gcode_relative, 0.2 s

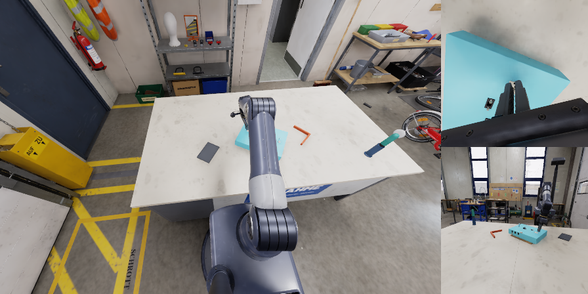R 701 -111 95, 3 -20 -98, 99 15 0, 6. Base. Head -6 54. Camera 15 146 843, 58 -6 -81, -10 -99 0

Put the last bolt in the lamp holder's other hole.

G91 G1 X-0.2 Y0.2 Z-3.6 A0.0 B0.0 C0.0 S3.7
